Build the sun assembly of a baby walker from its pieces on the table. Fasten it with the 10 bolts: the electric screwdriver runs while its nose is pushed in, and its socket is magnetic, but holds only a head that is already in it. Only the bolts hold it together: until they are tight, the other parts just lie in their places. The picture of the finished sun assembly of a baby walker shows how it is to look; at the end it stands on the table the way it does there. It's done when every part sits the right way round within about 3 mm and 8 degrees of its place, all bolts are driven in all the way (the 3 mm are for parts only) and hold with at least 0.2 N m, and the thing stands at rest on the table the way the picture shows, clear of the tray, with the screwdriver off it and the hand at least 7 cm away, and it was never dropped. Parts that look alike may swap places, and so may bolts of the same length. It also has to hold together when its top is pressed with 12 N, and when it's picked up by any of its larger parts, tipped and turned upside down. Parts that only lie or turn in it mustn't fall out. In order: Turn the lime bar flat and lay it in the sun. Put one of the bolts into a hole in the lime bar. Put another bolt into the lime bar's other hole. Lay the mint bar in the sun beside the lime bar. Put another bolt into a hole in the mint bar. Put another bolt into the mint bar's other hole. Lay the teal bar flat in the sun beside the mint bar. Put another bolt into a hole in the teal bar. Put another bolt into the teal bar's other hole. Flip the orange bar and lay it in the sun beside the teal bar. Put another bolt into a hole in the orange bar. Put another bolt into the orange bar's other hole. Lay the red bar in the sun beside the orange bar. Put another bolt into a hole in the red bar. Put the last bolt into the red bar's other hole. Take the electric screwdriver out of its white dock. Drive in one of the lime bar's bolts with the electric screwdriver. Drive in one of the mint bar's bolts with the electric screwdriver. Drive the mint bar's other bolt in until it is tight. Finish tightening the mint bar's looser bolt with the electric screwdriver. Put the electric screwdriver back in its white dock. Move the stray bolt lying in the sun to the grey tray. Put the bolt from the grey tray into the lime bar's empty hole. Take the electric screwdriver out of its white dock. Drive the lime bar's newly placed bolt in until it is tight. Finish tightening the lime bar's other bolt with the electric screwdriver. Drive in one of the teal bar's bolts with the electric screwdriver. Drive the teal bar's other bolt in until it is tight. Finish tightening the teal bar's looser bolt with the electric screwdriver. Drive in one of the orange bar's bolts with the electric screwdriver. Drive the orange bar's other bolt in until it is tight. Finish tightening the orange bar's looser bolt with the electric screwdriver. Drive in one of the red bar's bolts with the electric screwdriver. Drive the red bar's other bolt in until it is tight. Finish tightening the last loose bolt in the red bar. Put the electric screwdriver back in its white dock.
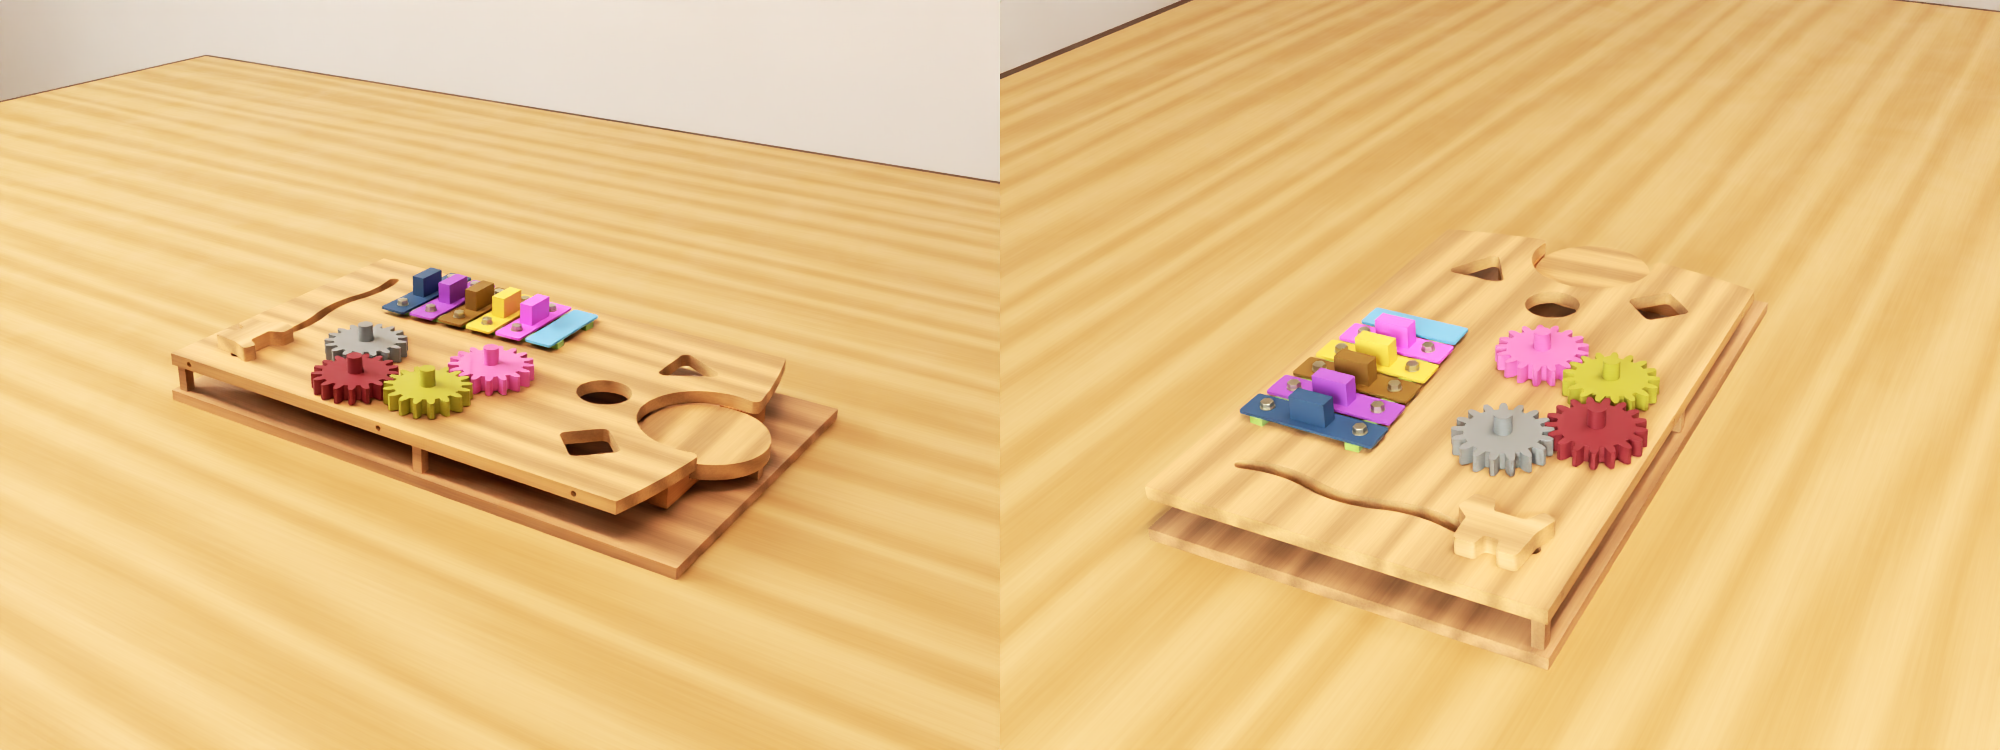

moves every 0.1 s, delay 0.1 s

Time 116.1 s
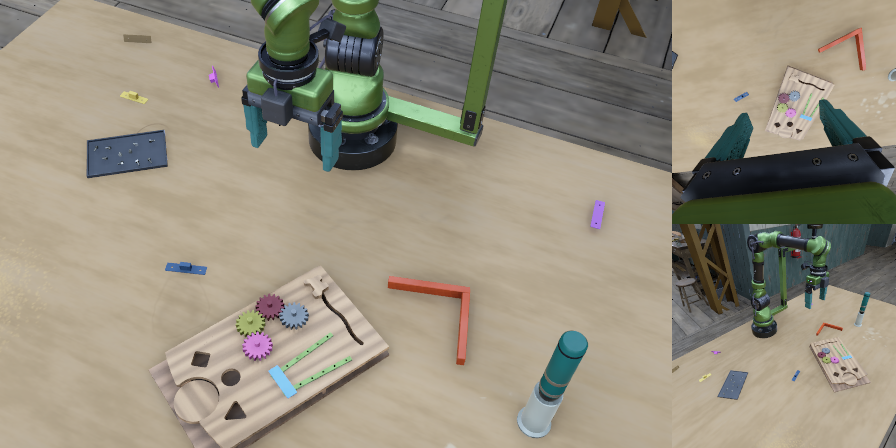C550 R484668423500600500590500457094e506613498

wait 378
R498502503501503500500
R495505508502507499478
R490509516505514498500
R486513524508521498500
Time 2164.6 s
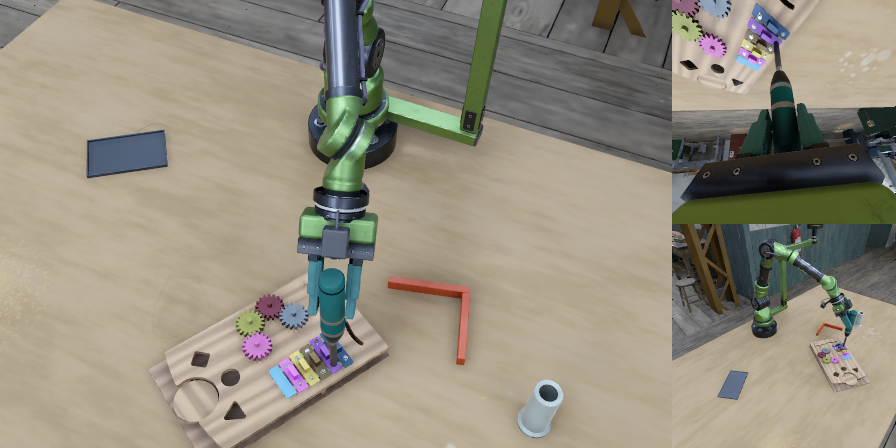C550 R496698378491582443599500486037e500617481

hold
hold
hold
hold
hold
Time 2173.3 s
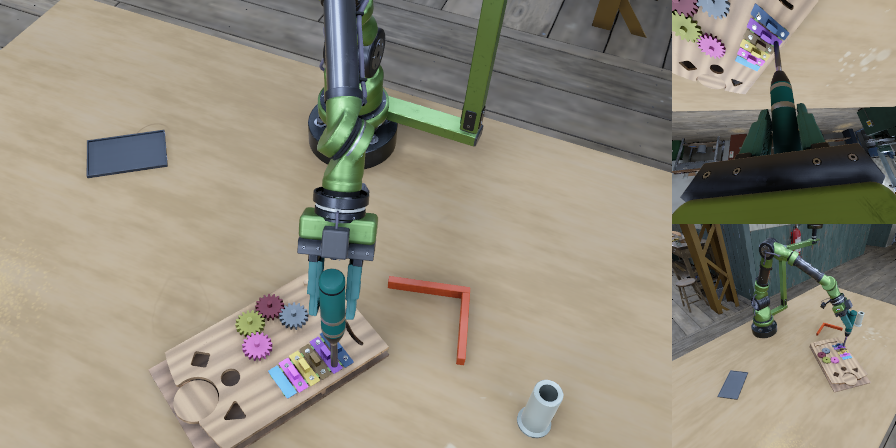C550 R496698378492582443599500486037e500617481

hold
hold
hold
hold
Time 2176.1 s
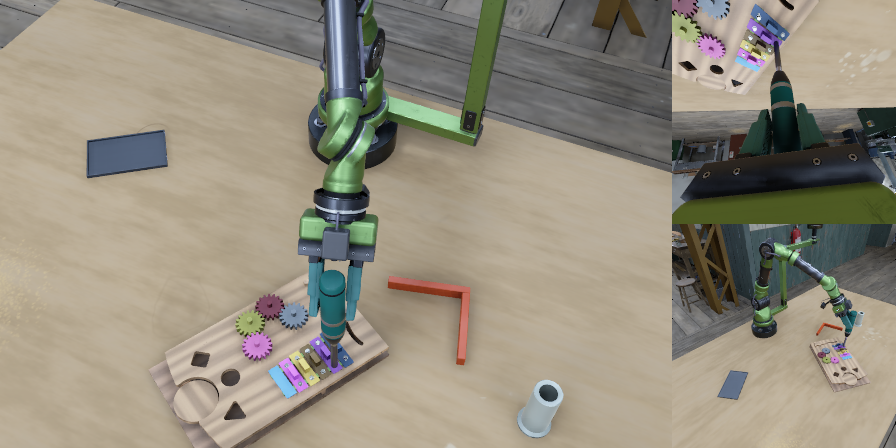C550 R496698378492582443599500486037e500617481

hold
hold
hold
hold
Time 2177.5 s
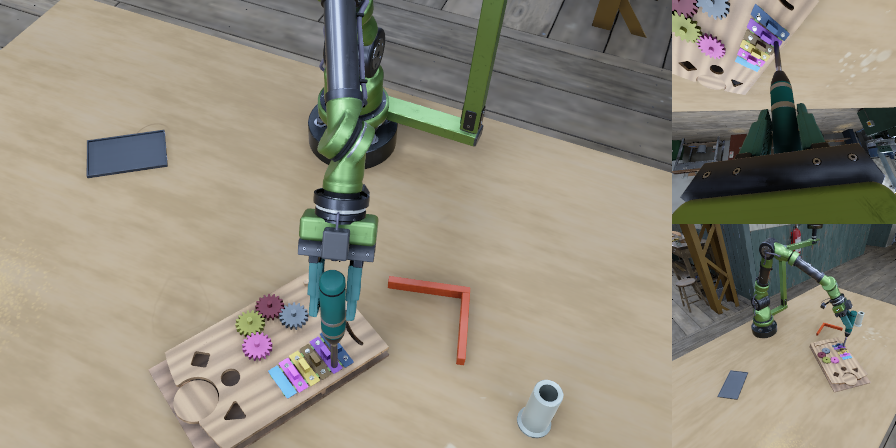C550 R496698378492582443599500486037e500617481

hold
hold
hold
hold
hold
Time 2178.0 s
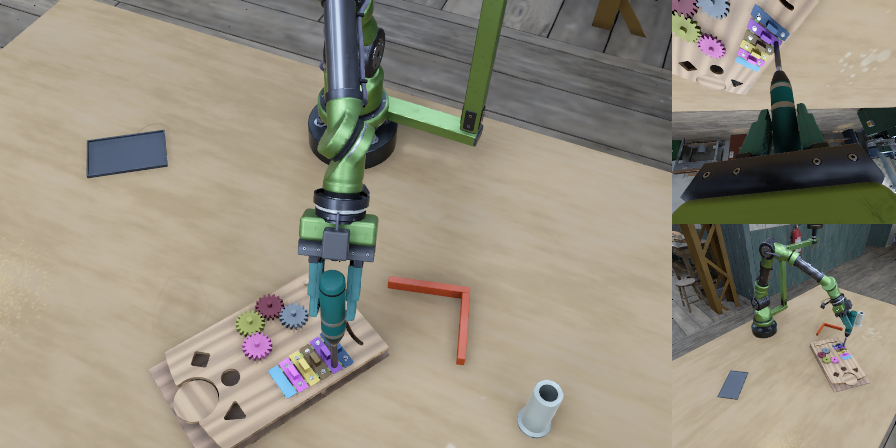C550 R496698378492582443599500486037e500617481

hold
hold
hold
hold
hold
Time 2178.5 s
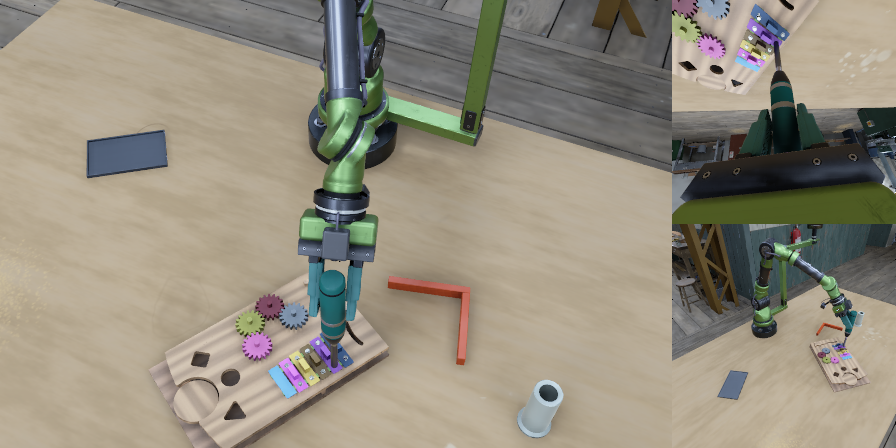C550 R496698378492582443599500486037e500617481

hold
hold
hold
hold
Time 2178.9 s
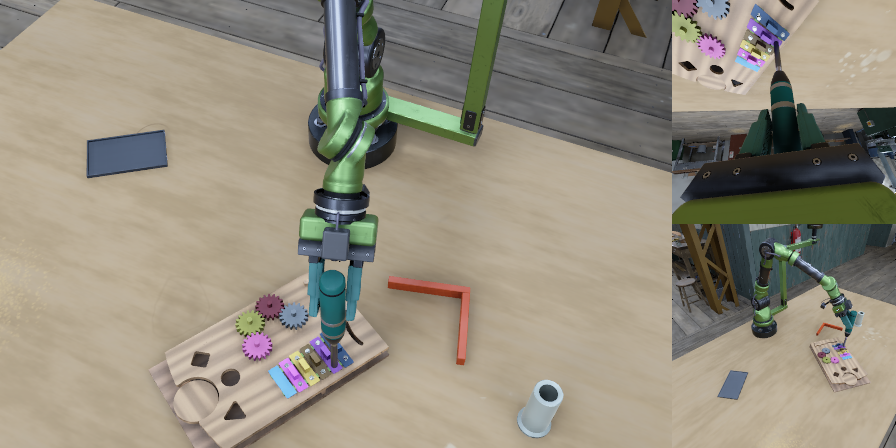C550 R496698378492582443599500486037e500617481

hold
hold
hold
R501501500500500501500
R503501500500500502500
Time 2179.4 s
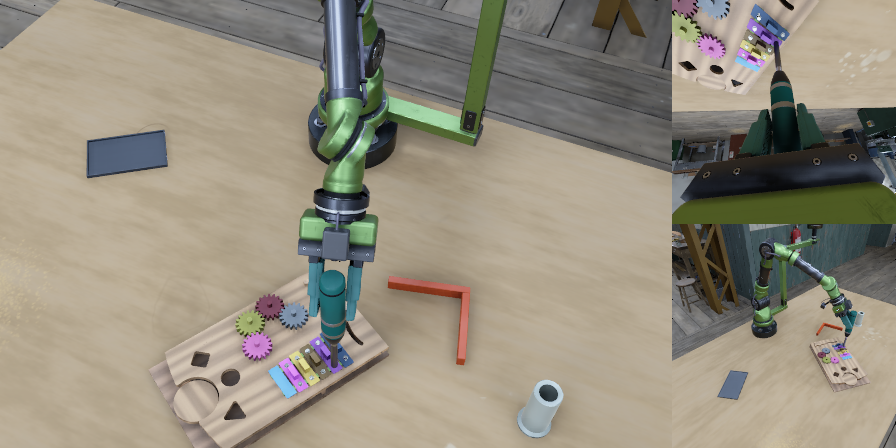C550 R496698378492582443599500486037e500617481

R507501500501500505500
R511501499501500509500
R514502498502500511500
R515503498502500511500
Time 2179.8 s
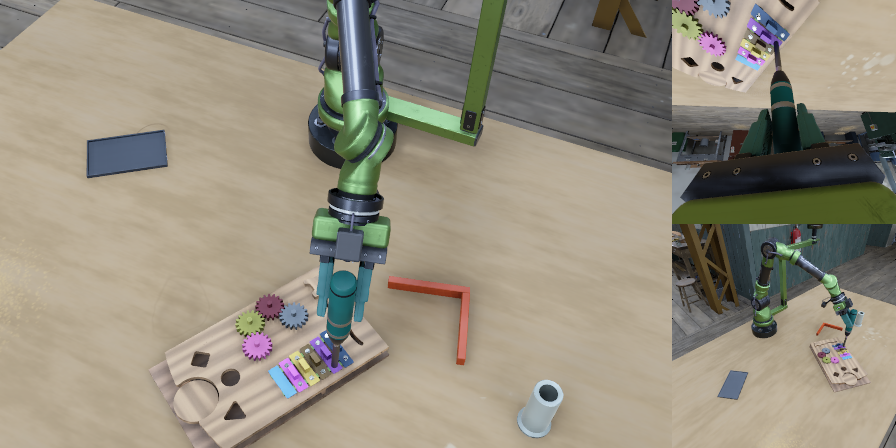C550 R498698378487581443599506486037e503617480

R515504498502500511500
R515505498502500511500
R515506498502499511500
R515506498502499511500
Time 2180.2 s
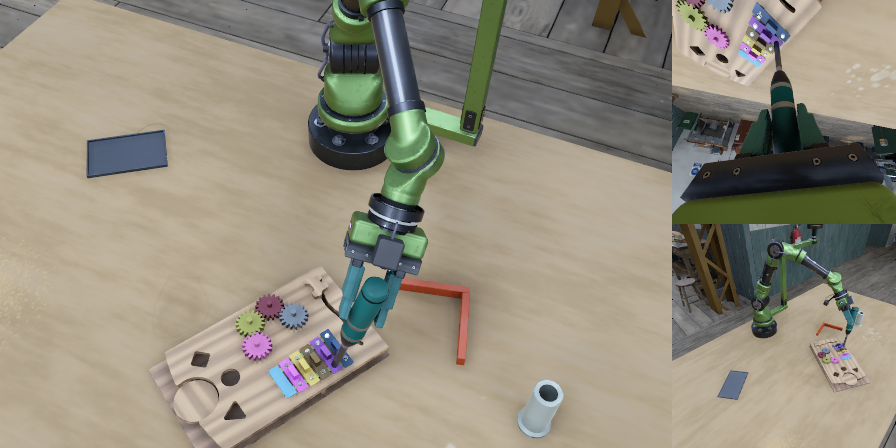C550 R506699377469579446595527486037e509619476

R511505499501500508500
R505504500501500503500
R502502500501500500500
R501501500
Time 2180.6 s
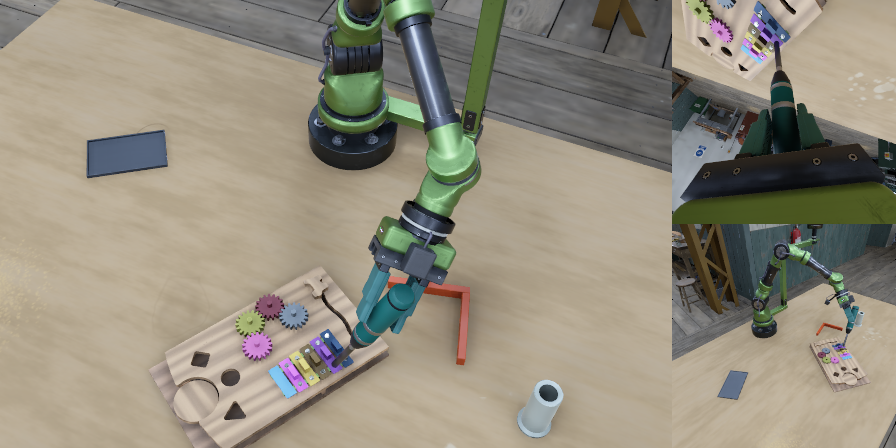C550 R511701376459575448591540487037e514621472

R500500500
R500499500500500499500
R500498500
R500497500
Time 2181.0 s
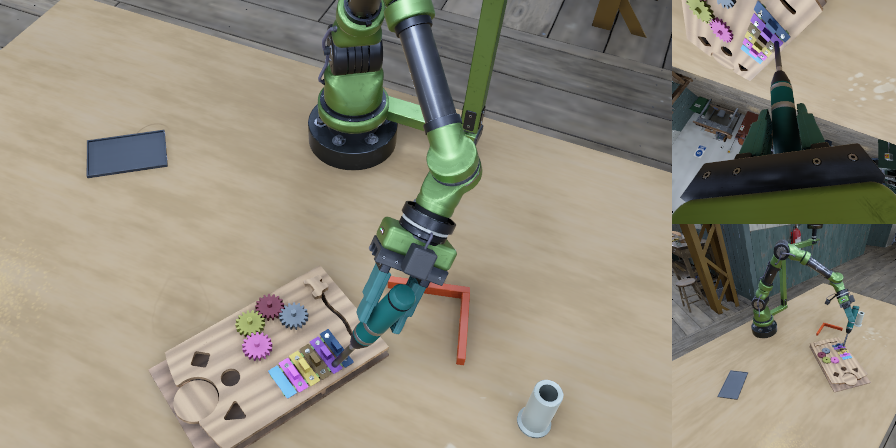C550 R511701376459575448591540487037e514621472

R500494500
R500492500
R497490501500500498500
R493487503499500495500
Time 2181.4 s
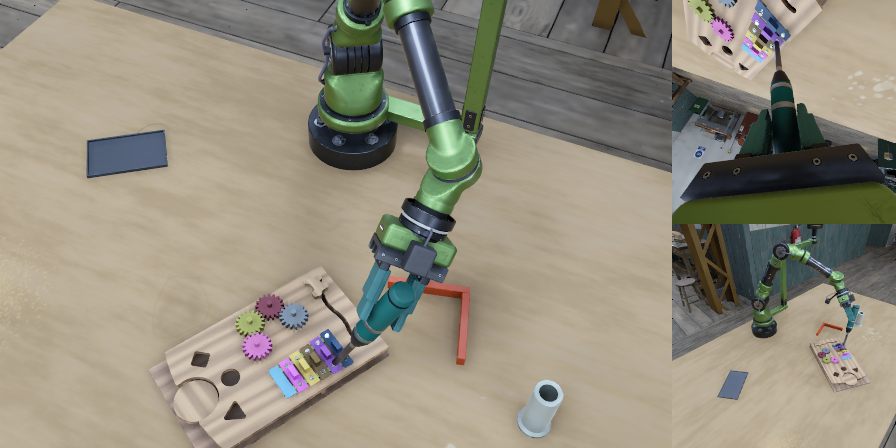C550 R511699376460575448591540487037e513620472

R488488506498500493500
R483491510498500491500
R478494513498500488500
R475496516498500487500
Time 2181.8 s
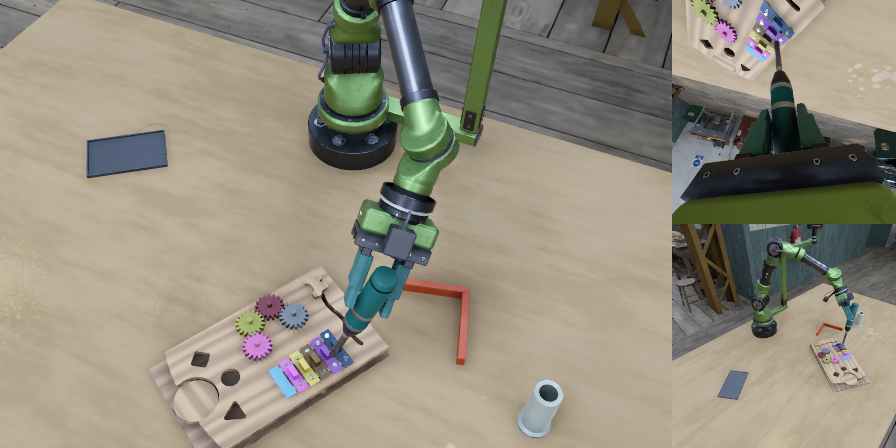C550 R507695378466578447594531486037e509617479

R473497518499500488500
R473499519499500488500
R476501517498500489500
R480501514499500492500
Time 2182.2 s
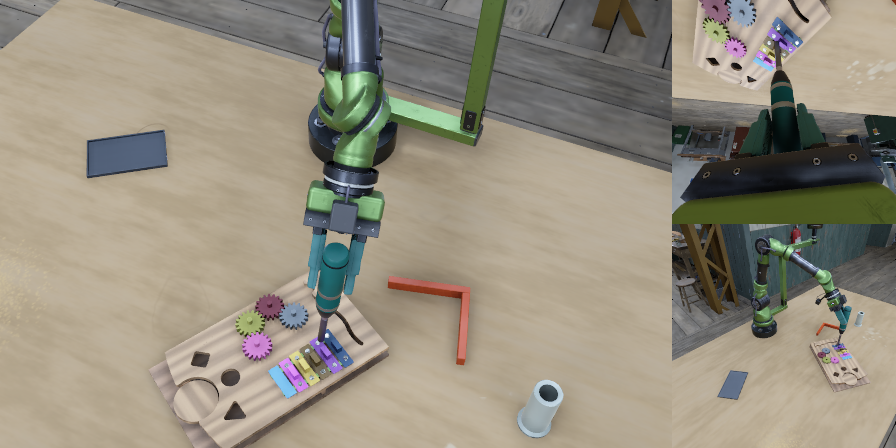C550 R494694387484581444599510486037e505614490

R487500509500500495500
hold
hold
hold
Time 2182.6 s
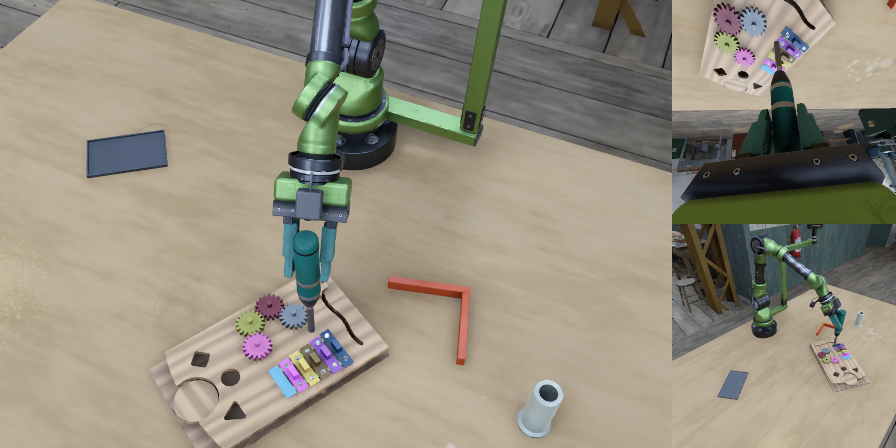C550 R488694391491582443599501486037e504613493

hold
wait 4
R500499500499500500500
hold
hold
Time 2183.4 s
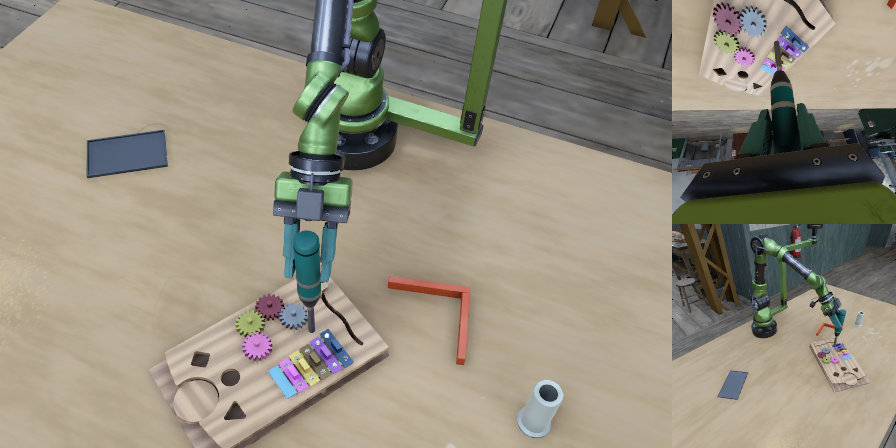C550 R488694391491582443599501486037e504613493

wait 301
R500500500500501500500
R500500499500503500500
R501500498500505500500
R502500497500509500500
